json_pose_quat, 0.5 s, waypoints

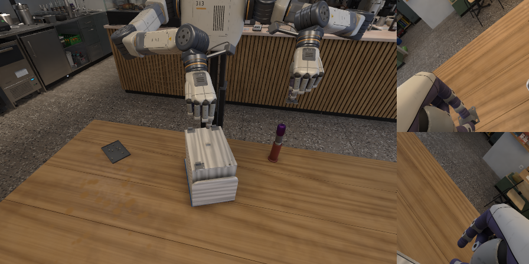R 644 78 386, 3 4 -100, 93 37 4, 8, tips 14 31 124, 15 63 126, 6 44 74, -10 40 66, -21 39 60. L 505 321 422, 0 0 -100, -100 -1 0, 0, tips 16 -37 123, 16 -57 124, 7 -44 66, -10 -41 59, -21 -40 53. Base. Camera 1102 152 712, -77 -16 -62, -21 98 0
{"right": {"position": [0.644, 0.078, 0.386], "rotation": [0.002, 0.559, 0.829, 0.025], "gripper": 0.008, "thumb": [0.014, 0.031, 0.124], "index": [0.015, 0.063, 0.126], "middle": [0.006, 0.044, 0.074], "ring": [-0.010, 0.040, 0.066], "little": [-0.021, 0.039, 0.060]}, "left": {"position": [0.505, 0.321, 0.422], "rotation": [0.000, -0.709, 0.705, -0.001], "gripper": 0.000, "thumb": [0.016, -0.037, 0.123], "index": [0.016, -0.057, 0.124], "middle": [0.007, -0.044, 0.066], "ring": [-0.010, -0.041, 0.059], "little": [-0.021, -0.040, 0.053]}, "base": [0.000, 0.000, 0.000]}

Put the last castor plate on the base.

{"right": {"position": [0.645, -0.024, 0.447], "rotation": [0.001, 0.558, 0.829, 0.024], "thumb": [0.014, 0.030, 0.124], "middle": [0.006, 0.044, 0.073], "ring": [-0.010, 0.040, 0.065]}, "left": {"position": [0.581, 0.194, 0.356], "rotation": [0.000, -0.772, 0.636, 0.001], "thumb": [0.016, -0.039, 0.123], "index": [0.016, -0.054, 0.123], "little": [-0.021, -0.040, 0.054]}}
